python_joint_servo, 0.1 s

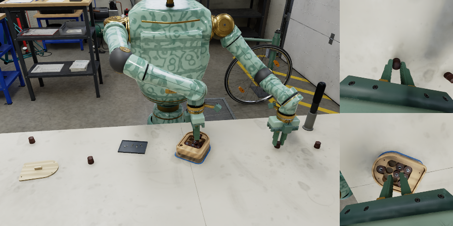R joints 96 -1 -111 81 -111 77 -30, 454 68 75, 0 7 -100, 100 0 0, 18. L joints 34 40 -14 87 90 -130 55, 488 413 36, -1 0 -100, 1 100 0, 20. Torso joints 292. Camera 1355 -145 756, -84 10 -53, 11 99 0
right.servo_j([1.680, -0.015, -1.932, 1.411, -1.933, 1.344, -0.518])
right.gripper.move(0.018)
left.servo_j([0.587, 0.696, -0.242, 1.516, 1.568, -2.261, 0.964])
left.gripper.move(0.020)
torso.move(0.292)

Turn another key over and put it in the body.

right.servo_j([1.635, 0.107, -1.812, 1.514, -1.957, 1.245, -0.500])
left.servo_j([0.603, 0.723, -0.241, 1.549, 1.666, -2.305, 1.021])
left.gripper.move(0.014)
